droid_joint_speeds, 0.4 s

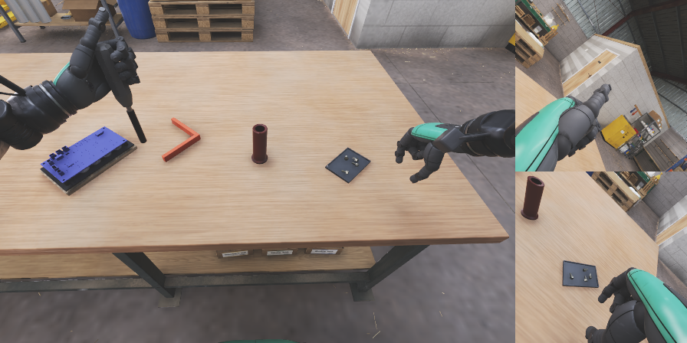R joints 62 90 -65 122 66 -48 31, 470 -330 134, 0 0 -100, 99 17 0, 23, tips 15 20 125, 15 73 125, 6 43 74, -10 41 66, -21 39 59. L joints 23 52 -12 103 139 -29 10, 561 189 329, 10 -99 11, -99 -11 -12, 0, tips 67 -95 80, 22 -46 81, 5 -42 78, -12 -41 76, -30 -50 78. Torso joints 231. Base. Head -1 42. Camera 143 -2 517, 64 -2 -77, -2 -100 0

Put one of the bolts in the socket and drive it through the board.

[0.00, 0.00, 0.00, 0.00, 0.00, 0.00, 0.00, 0.76, 0.000, 0.000, 0.000, 0.000, 0.000, 0.000, 0.000, 0.000, 0.000, 0.000, 0.000, 0.000, 0.000, 0.000, 0.000, -0.03, 0.01, 0.03, 0.01, 0.01, -0.01, 0.00, 1.00, 0.000, 0.000, 0.000, 0.000, 0.000, 0.000, 0.000, 0.000, 0.000, 0.000, 0.000, 0.000, 0.000, 0.000, 0.000, 0.000, 0.000, 0.000, 0.000, 0.00, 0.00]
